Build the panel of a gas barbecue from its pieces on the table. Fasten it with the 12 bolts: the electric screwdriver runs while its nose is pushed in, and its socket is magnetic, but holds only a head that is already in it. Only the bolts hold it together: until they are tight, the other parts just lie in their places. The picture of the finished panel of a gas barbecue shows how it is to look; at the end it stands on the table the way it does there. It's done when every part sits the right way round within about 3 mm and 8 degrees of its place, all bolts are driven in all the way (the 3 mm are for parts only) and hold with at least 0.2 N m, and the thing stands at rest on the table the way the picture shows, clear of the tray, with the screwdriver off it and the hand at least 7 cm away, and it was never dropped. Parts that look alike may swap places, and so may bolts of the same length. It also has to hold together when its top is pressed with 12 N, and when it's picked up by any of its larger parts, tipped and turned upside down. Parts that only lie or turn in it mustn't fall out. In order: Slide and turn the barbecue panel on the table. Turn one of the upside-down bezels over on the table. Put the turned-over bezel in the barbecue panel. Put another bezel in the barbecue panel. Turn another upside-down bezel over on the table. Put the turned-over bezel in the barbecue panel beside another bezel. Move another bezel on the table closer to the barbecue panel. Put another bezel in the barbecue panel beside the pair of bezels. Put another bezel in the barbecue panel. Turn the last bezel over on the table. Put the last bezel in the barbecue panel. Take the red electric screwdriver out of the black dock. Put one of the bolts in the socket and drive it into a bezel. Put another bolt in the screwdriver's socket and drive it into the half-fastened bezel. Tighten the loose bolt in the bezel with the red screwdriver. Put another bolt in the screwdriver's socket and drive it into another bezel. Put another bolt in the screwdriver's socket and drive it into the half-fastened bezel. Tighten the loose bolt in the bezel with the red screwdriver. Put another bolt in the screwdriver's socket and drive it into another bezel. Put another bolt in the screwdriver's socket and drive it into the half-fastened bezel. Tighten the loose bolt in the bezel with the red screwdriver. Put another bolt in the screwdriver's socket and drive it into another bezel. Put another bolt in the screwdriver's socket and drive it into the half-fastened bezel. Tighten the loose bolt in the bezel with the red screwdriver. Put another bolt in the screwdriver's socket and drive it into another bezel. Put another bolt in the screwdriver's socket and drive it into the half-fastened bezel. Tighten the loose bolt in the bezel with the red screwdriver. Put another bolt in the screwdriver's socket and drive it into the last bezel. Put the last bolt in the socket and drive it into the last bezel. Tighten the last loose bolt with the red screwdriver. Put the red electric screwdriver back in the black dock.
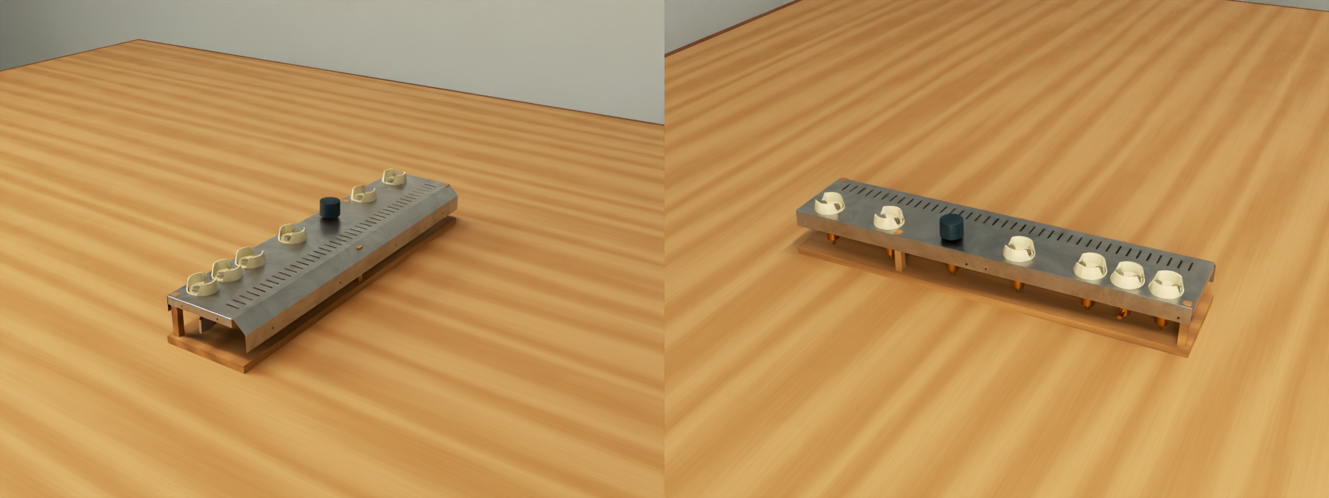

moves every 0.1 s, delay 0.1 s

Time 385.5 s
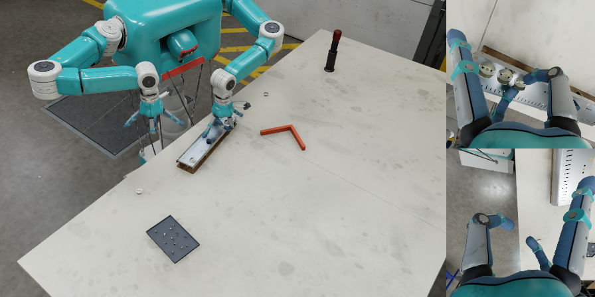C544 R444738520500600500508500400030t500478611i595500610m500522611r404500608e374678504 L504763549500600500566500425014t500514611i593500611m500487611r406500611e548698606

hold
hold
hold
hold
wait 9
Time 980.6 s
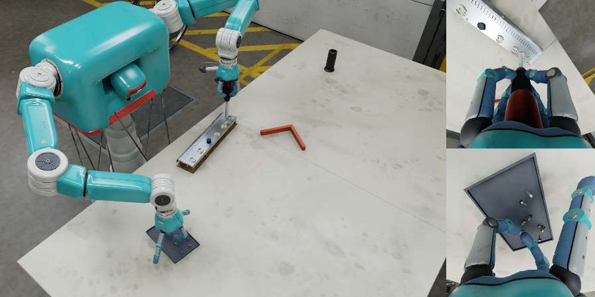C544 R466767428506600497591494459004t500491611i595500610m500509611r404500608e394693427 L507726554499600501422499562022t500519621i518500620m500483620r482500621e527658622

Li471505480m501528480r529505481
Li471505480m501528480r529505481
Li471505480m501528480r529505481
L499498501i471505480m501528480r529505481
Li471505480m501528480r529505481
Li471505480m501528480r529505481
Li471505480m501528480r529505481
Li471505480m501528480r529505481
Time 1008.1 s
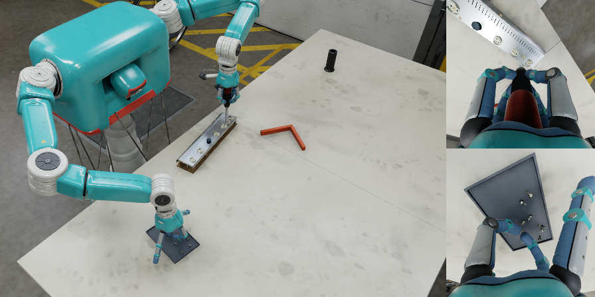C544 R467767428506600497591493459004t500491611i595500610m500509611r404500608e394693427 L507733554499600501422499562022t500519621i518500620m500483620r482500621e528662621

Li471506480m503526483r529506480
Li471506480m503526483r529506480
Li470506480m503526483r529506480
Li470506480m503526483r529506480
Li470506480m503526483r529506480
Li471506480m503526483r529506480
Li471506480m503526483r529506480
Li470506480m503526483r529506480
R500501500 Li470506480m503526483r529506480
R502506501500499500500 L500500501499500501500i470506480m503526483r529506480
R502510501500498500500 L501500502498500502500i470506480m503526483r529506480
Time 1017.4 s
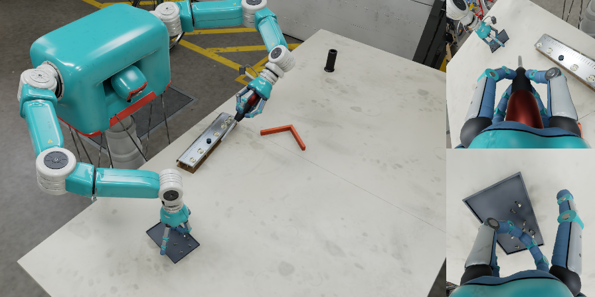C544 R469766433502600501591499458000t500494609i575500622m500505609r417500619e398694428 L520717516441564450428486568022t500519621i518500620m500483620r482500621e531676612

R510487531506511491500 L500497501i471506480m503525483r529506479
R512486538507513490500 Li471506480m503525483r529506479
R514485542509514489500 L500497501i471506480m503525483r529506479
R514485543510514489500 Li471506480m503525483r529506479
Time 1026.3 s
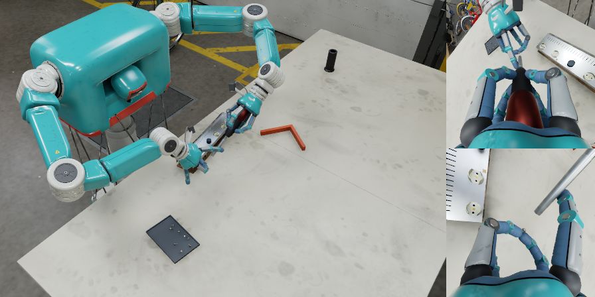C544 R489753489554579529547500412000t500494609i575500622m500505609r417500619e400708433 L512728509441564450428486567022t500519621i518500620m500483620r482500621e531682606

L495500497i471506480m503525483r529506479
L492503495i471506480m503525483r529506479
L491505493i471506480m503525483r529506479
L492505494i471506480m503525483r529506479
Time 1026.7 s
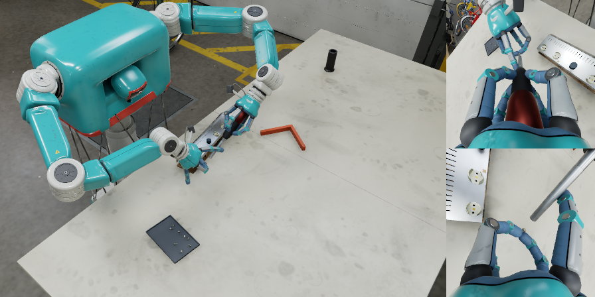C544 R489753489554579529547500412000t500494609i575500622m500505609r417500619e400708433 L510730507441564450428486568022t500519621i518500620m500483620r482500621e531683605

L495503496i471506480m503525483r529506479
L496501498i471506480m503525483r529506479
R499498501 Li471506480m503525483r529506479
Li471506480m503525483r529506479
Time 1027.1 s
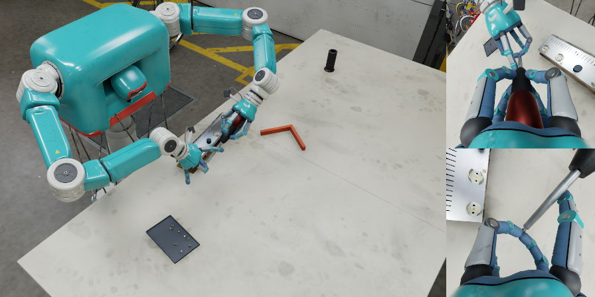C544 R489753489554579529547500412000t500494609i575500622m500505609r417500619e400708433 L508732505441564450428486568022t500519621i518500620m500483620r482500621e531684603

Li471506480m503525483r529506479
L500497501i471506480m503525483r529506479
Li471506480m503525483r529506479
Li471506480m503525483r529506479
Li471506480m503525483r529506479
Li471506480m503525483r529506479
Li471506480m503525483r529506479
Li471506480m503525483r529506479
Li471506480m503525483r529506479
Li471506480m503525483r529506479
Li471506480m503525483r529506479
Li471506480m503525483r529506479
Li471506480m503525483r529506479
Li471506480m503525483r529506479
Li471506480m503525483r529506479
L497499500i471506480m503525483r529506479
L496500499i471506480m503525483r529506479
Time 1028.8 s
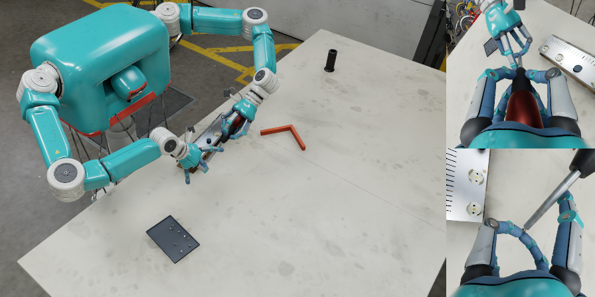C544 R489753489554579529547500412000t500494609i575500622m500505609r417500619e400708433 L508732505441564450428486567022t500519621i518500620m500483620r482500621e531684603

L496501498i471506480m503525483r529506479e500498497
L497501498i471506480m503525483r529506479
R500497501 L496501498i471506480m503525483r529506479
Li471506480m503525483r529506479
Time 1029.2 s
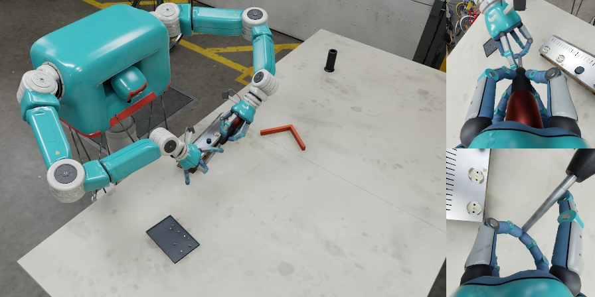C544 R489753489554579529547500411000t500494609i575500622m500506609r417500619e400709433 L507733504441564450428486567022t500519621i518500620m500483620r482500621e531684602

L498500499i471506480m503525483r529506479
L499499498507492506500i471506480m503525483r529506479
L499499499519479516500i471506480m503525483r529506479
L498499499526471523500i471506480m503525483r529506479
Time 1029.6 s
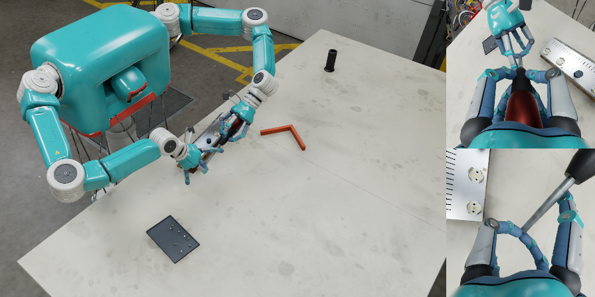C544 R489753489554579529546500411000t500494609i575500622m500506609r417500619e400709433 L507733504441564450423476559022t500519621i518500620m500483620r482500621e531683601

L498499500529468526500i471506480m503525483r529506479e499486496
L499499501529467526500i471506480m503525483r529506479
Rm500490492 L499498500529467526500i471506480m503525483r529506479
L499499500523475521500i471506480m503525483r529506479
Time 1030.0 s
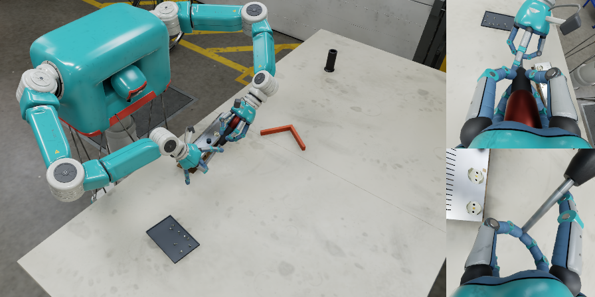C544 R489753489554579529546500411000t500494609i575500622m500506610r417500619e400708433 L507733504441563450427432501022t500519621i518500620m500483620r482500621e531678599

L499499500511488510500i471506480m503525483r529506479
Li470506480m503525483r529506479
R500498502m500490491 L498498501500499500500i470506480m503525483r529506479
Li470506480m503525483r529506479
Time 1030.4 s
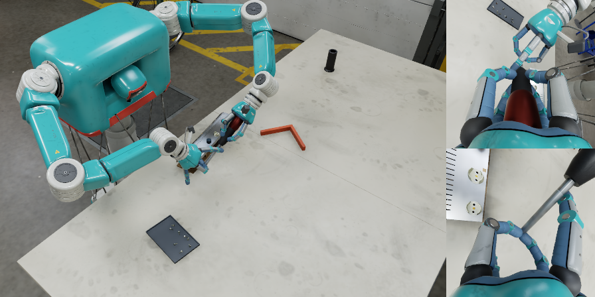C544 R489753489554579529546500411000t500494608i575500622m500506610r417500619e400708433 L507733504441563449438424478022t500519621i518500620m500483620r482500621e531675599

Li470506480m503525483r529506479
Li470506480m503525483r529506479
Rt500505496 Li470506480m503525483r529506479
L498498500498503498500i470506480m503525483r529506479
L499498500490511491500i470506479m503525483r529506479
L499498500484517486500i470506479m503525483r529506479
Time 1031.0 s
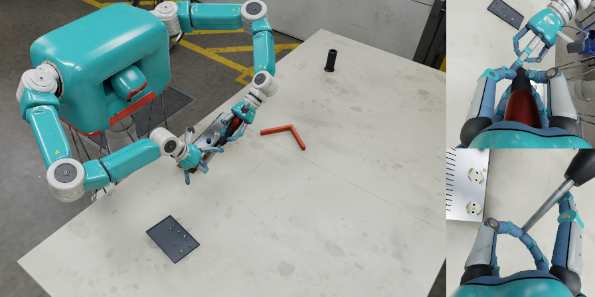C544 R489753489554579529546500411000t500494608i575500622m500506610r417500619e400708433 L507733504441563450437425480022t500519621i518500620m500483620r482500621e531675599

L499498501489512491500i470506479m503525483r529506479
L498498500496504497500i470506479m503525483r529506479
L498499500499501499500i470506479m503525483r529506479e500498498
Li470506479m503525483r529506479
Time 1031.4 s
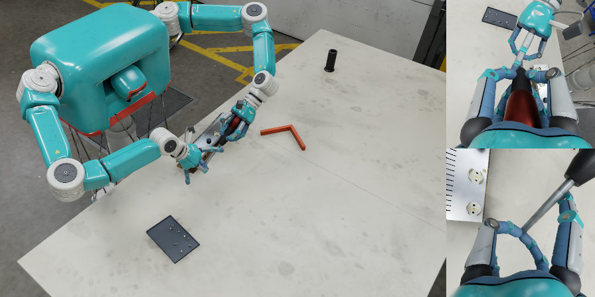C544 R489753489554579529547500411000t500494609i575500622m500506609r417500619e400708433 L507733504441563450427432501022t500519621i518500620m500483620r482500621e531678600

R500497501 L499498500i470506479m503525483r529506479
R500496501500500500500 Li470506479m503525483r529506479
Li470506479m503525483r529506479
R500498501t500505496 Li470506479m503525483r529506479
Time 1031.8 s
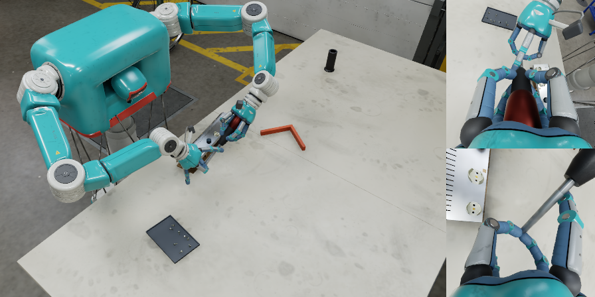C544 R489753489554579529547500411000t500494609i575500622m500506609r417500619e400709433 L507733504441563450426432502022t500519621i518500620m500483620r482500621e531677599

Rt500503498m500495496r499500500 Li470506479m503525483r529506479
Rt500499500m500500501 Li470506479m503525483r529506479
Rt500498500m500502500 Li470506479m503525483r529506479
Rt500497500m500503500 Li470506479m503525483r529506479
Rr501500501 Li470506479m503525483r529506479
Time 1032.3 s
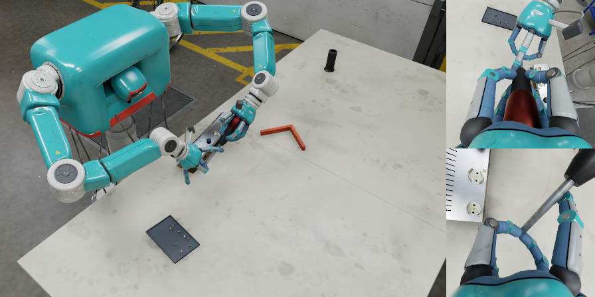C544 R489753489554579529547501411000t500493609i575500622m500506610r417500619e400709433 L507733504441563450426432502022t500519621i518500620m500483620r482500621e531677599

Li470506479m503525483r529506479
Rr501500501 L499498501i470506479m503525483r529506479
L501497502i470506479m503525483r529506479
L504493504i470506479m503525483r529506479
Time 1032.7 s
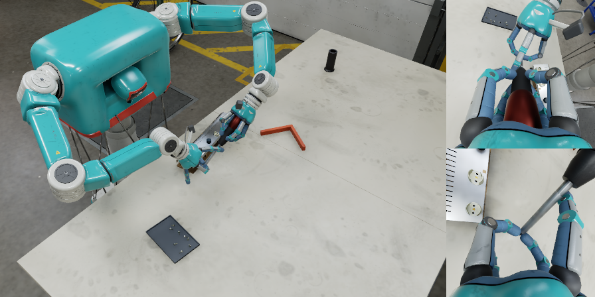C544 R489753489554579529547501412005t500491609i575500622m500509610r417500619e401709433 L507733504441563450426432502022t500519621i518500620m500483620r482500621e531677599

L507489507i470506479m503525483r529506480
Rr499500500 L509486509i470506479m503525483r529506480
L510486511i470506479m503525483r529506480
L508489509i470506479m503525483r529506480
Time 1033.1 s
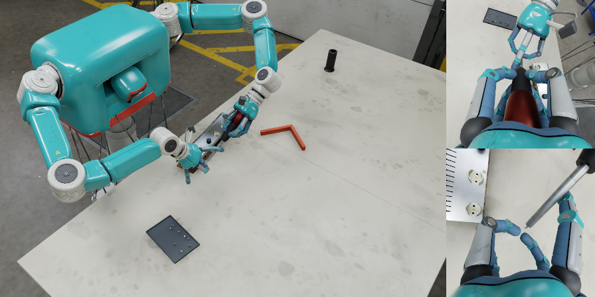C544 R489753489554579529547501412005t500491609i575500622m500509610r418500619e401709433 L509730506441563450426432502022t500519621i518500620m500483620r482500621e531676602

Ri501500499m500501500r498500499 Li470506479m503525483r529506480
Rt500499501i511500494m500502501r493500495 L500497501i470506479m503525483r529506480
Ri512500494r492500494 Li470506479m503525483r529506480
Rt500498502i511500493m500502501r495500496 Li470506479m503525483r529506480
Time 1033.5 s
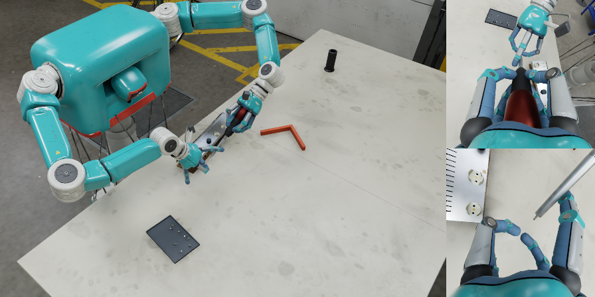C544 R489753489554579529547501412006t500491609i577500621m500510610r414500617e401709433 L512727508441563450426432502022t500519621i518500620m500483620r482500621e531675604

Ri510500493 Li470506479m503525483r529506480
Ri505500496r491500493 Li470506479m503525483r529506480
Ri506500495 Li470506479m503525483r529506480
Ri504500497 Li470506479m503525483r529506480
